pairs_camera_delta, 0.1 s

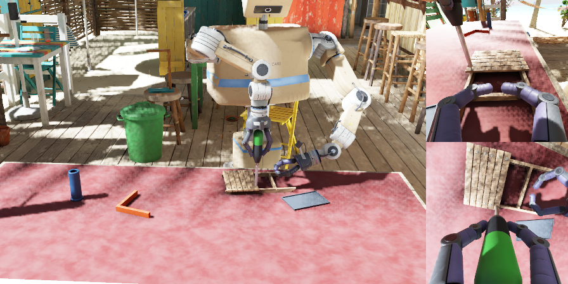R 163 39 1680, 0 93 37, 97 -9 22, 29, tips 0 -23 146, 0 22 146. L 241 117 1792, -94 35 5, -9 -37 93, 12, tips 0 15 130, 0 -14 131. Base. Camera 828, 0 -93 -37

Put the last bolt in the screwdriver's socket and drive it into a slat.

R: position x=+1 y=+0 z=+0 rotation rx=+0.0 ry=+0.0 rz=-0.1 grip=-15 thumb thumb_x=+0 thumb_y=+22 thumb_z=-8 index index_x=+0 index_y=-30 index_z=-13 | L: position x=+0 y=+0 z=+0 grip=+1 thumb thumb_x=+0 thumb_y=+1 thumb_z=+0 index index_x=+0 index_y=+0 index_z=+0
